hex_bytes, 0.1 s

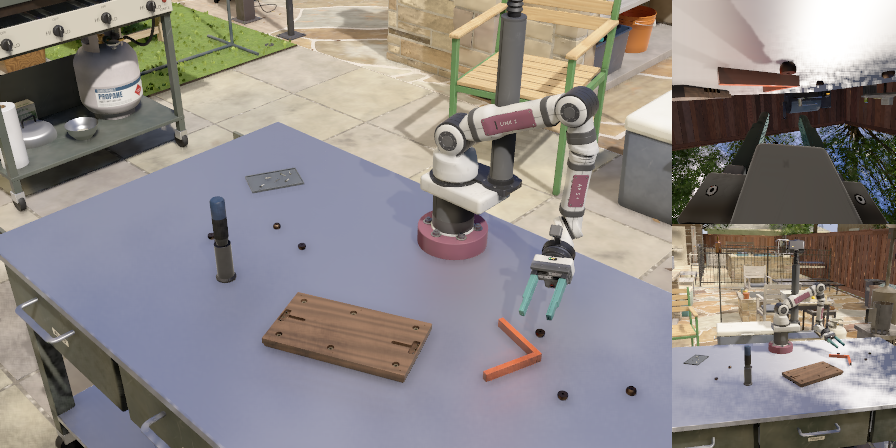R 373 1040 1338, -43 27 -86, 86 -14 -48, 44. Camera 1114, -2 52 85, 100 3 0

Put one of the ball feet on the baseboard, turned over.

8B78297D977085B751733
